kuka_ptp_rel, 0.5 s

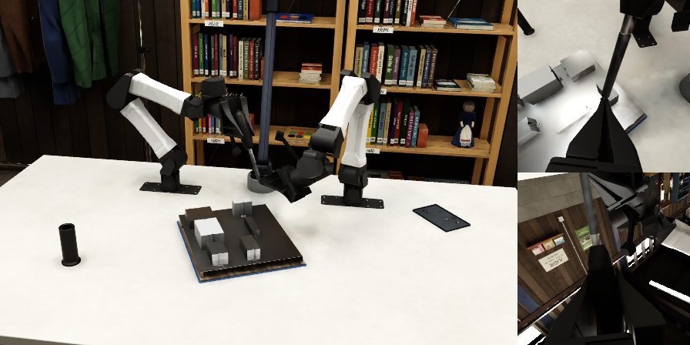R joints 82 -41 149 -25 135 0, 218 -21 262, 79 61 8, -61 79 7, 33. L joints 24 -5 130 34 38 100, 263 34 145, -11 -81 -58, -93 29 -23, 1. Camera 1689 208 791, -91 -12 -40, -14 99 2

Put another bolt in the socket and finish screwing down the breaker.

R: PTP_REL {A1 0.05, A2 0.06, A3 -0.06, A4 0.02, A5 0.02, A6 0.01}
R: GRIP(22.5)
L: PTP_REL {A1 -0.20, A2 0.21, A3 0.05, A4 -0.10, A5 -0.13, A6 -0.18}
L: GRIP(12.2)
